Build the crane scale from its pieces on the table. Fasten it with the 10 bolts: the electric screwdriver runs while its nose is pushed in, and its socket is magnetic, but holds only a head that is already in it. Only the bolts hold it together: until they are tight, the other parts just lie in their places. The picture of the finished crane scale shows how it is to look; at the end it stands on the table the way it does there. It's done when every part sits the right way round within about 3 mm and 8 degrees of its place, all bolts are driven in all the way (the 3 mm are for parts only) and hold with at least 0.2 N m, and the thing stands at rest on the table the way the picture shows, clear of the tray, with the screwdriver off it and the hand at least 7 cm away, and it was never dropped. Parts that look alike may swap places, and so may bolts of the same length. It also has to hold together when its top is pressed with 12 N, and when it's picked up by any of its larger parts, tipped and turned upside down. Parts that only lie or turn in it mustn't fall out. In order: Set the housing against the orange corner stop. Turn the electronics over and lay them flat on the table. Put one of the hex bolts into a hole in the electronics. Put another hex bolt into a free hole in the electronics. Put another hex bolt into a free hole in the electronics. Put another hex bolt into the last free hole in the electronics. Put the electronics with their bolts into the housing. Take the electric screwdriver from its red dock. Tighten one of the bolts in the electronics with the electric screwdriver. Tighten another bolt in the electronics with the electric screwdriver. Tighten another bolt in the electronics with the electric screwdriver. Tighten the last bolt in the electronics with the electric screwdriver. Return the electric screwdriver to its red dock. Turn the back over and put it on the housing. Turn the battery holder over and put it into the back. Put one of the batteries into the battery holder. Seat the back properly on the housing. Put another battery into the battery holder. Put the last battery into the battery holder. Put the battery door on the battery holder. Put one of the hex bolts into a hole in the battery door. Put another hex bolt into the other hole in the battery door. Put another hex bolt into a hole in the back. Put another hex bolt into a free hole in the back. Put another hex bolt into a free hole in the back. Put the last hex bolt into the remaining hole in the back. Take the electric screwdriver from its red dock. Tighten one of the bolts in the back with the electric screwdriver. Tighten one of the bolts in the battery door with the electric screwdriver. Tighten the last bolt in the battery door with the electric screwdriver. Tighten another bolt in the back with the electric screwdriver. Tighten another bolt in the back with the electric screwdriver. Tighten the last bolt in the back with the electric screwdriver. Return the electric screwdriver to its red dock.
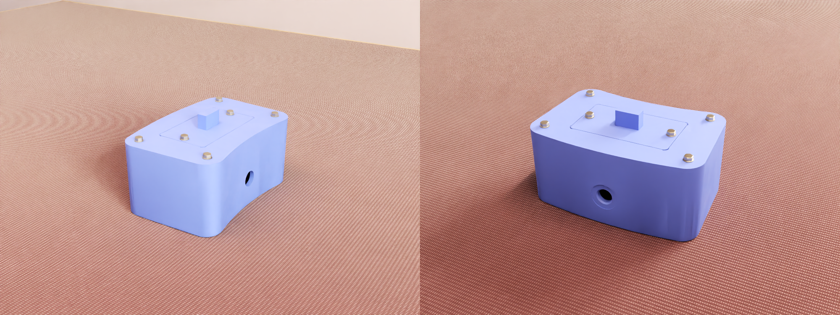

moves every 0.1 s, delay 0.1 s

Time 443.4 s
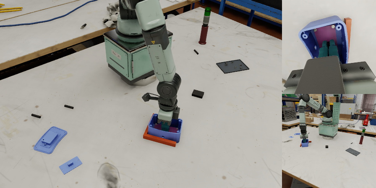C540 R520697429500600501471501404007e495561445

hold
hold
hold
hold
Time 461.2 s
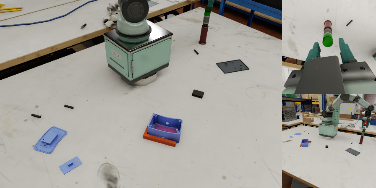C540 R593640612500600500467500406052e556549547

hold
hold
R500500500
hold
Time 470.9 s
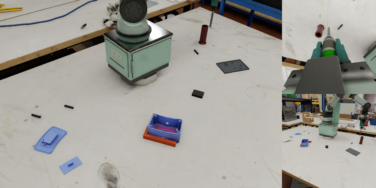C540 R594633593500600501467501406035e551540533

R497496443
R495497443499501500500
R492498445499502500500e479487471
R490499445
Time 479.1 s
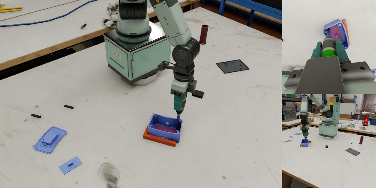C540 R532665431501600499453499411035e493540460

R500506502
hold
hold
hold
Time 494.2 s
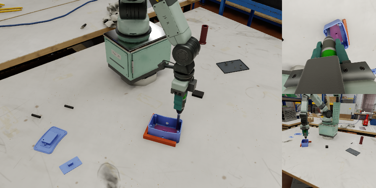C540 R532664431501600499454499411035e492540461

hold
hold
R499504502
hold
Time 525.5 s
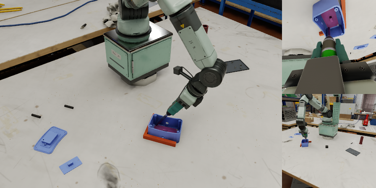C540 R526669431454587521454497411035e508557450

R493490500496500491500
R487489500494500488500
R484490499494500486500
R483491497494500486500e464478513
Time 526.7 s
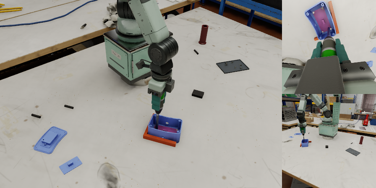C540 R511662428499600501454500411035e477538463

hold
hold
R500499499499500500500
hold
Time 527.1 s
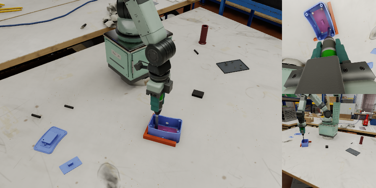C540 R511662427500600501453501411035e476539463

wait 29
R499499501
R496500502
R493501503
R493502503
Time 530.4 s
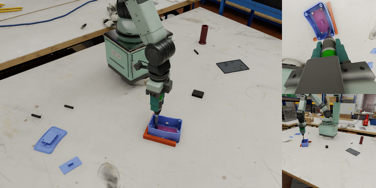C540 R510662427500600500453500411035e476538463

R495504501
R497504500
R500503500
R500503501
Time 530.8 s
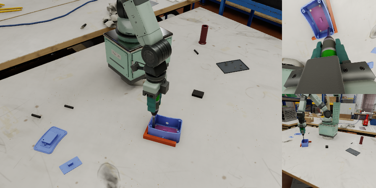C540 R508664428500600500453500411035e475539463

R500503501
R500503501
R500504500501500500500
R500504500
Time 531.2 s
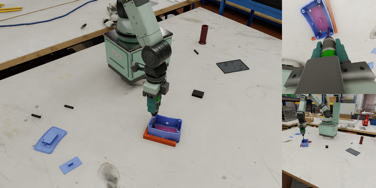C540 R508665428500600499454499411035e476539463

R499503501
R499503501
hold
hold
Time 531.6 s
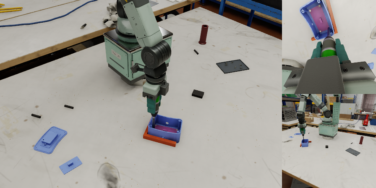C540 R508665428500600500454500411035e475539462

R499504501
hold
hold
R500503500
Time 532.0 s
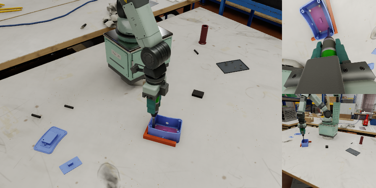C540 R507665428501600500454500411035e475540462

hold
hold
R499503501
hold
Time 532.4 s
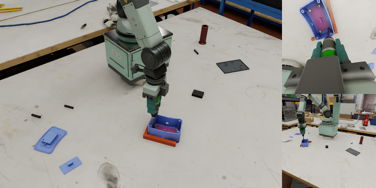C540 R508665427500600500454500411035e475540462

hold
hold
hold
R500504501
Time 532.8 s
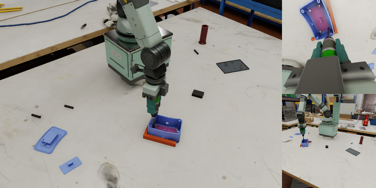C540 R507665427501600500454500411035e475540462

hold
R500504500
hold
hold
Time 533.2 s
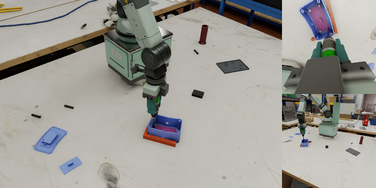C540 R508666427500600500454500411035e476540462

R499503501
R499504501
hold
hold
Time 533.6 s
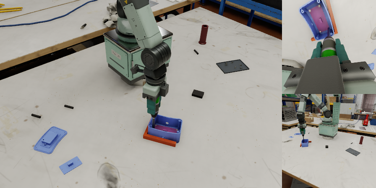C540 R508666427501600500454500411035e476540461

hold
hold
hold
R499504500
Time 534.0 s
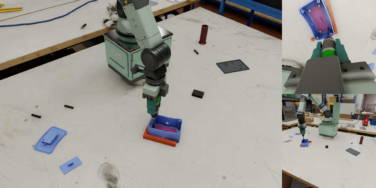C540 R508666427501600500454500411035e476540461

hold
R500504501
hold
R500505501
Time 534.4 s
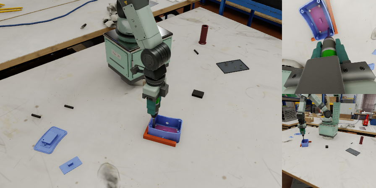C540 R508666427501600500454500411035e476540461

hold
R499506501
hold
R499507500
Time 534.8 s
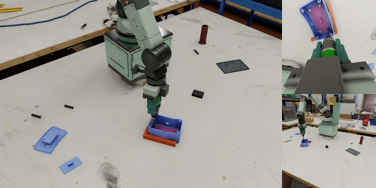C540 R508666427500600500454500411035e476540461

hold
R499507501
hold
R500508502
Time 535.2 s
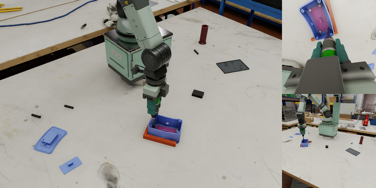C540 R508666427500600500454500411035e476540461

hold
hold
R500507501
R500508501
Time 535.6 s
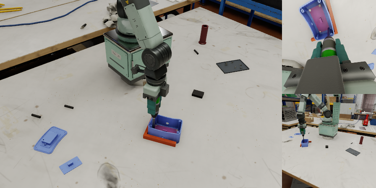C540 R508666427500600500454500411035e476540461

hold
R499508501
hold
hold
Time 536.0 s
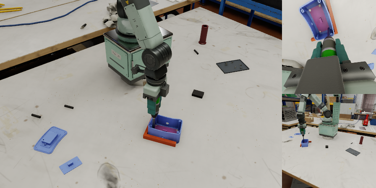C540 R508666427500600500454500411035e476540461

hold
hold
hold
hold
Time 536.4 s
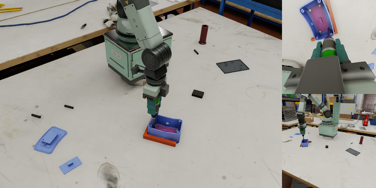C540 R508666427500600500454500411035e476540461

hold
hold
hold
hold
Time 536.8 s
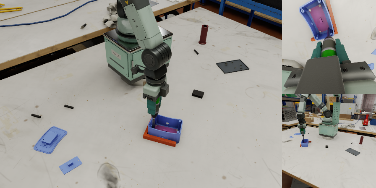C540 R508666427500600500454500411035e476540461

hold
hold
hold
hold
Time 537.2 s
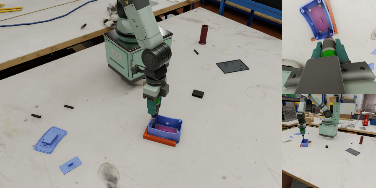C540 R508666427500600500454500411035e476540461

hold
hold
hold
hold
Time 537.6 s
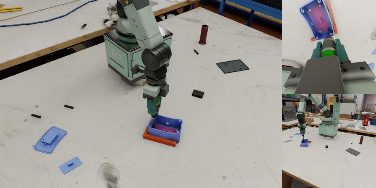C540 R508666427500600500454500411035e476540461

hold
hold
hold
hold
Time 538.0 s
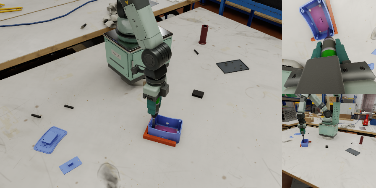C540 R508666427500600500454500411035e476540461

hold
hold
hold
hold
